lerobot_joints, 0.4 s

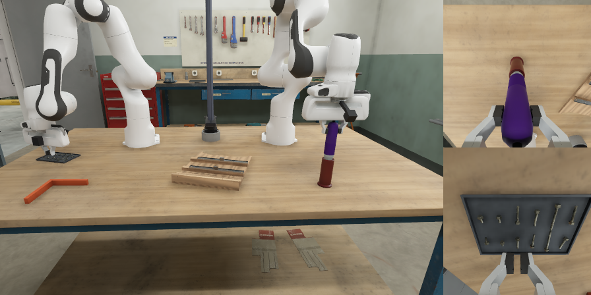R joints -37 18 -15 153 33 10 -67, 266 -696 797, 1 0 -100, 29 96 0, 8. L joints 22 2 -26 138 2 40 -6, 549 395 960, 0 0 -100, 0 -100 0, 34. Camera 1343 5 1186, -94 4 -33, 4 100 0
{"right_j1.pos": -36.6, "right_j2.pos": 18.3, "right_j3.pos": -14.9, "right_j4.pos": 153.4, "right_j5.pos": 33.0, "right_j6.pos": 9.8, "right_j7.pos": -66.6, "right_grip.pos": 10, "left_j1.pos": 22.2, "left_j2.pos": 1.9, "left_j3.pos": -26.4, "left_j4.pos": 138.3, "left_j5.pos": 1.8, "left_j6.pos": 39.8, "left_j7.pos": -5.6, "left_grip.pos": 42}

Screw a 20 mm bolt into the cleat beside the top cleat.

{"right_j1.pos": -36.8, "right_j2.pos": 18.7, "right_j3.pos": -14.4, "right_j4.pos": 153.2, "right_j5.pos": 33.4, "right_j6.pos": 9.6, "right_j7.pos": -66.8, "right_grip.pos": 11, "left_j1.pos": 22.2, "left_j2.pos": 1.9, "left_j3.pos": -26.4, "left_j4.pos": 138.3, "left_j5.pos": 1.9, "left_j6.pos": 39.7, "left_j7.pos": -5.7, "left_grip.pos": 0}
